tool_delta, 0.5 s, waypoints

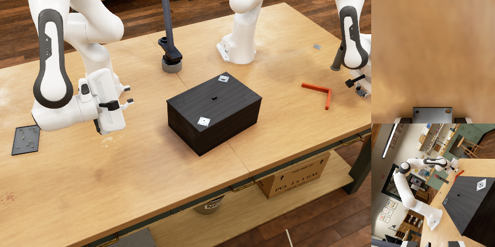R -185 708 830, 90 0 43, 21 87 -45, 30. L 807 985 1186, 0 100 0, -28 0 96, 42. Camera 998, 0 71 70, 100 0 0

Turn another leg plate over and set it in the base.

L500499499500500500486
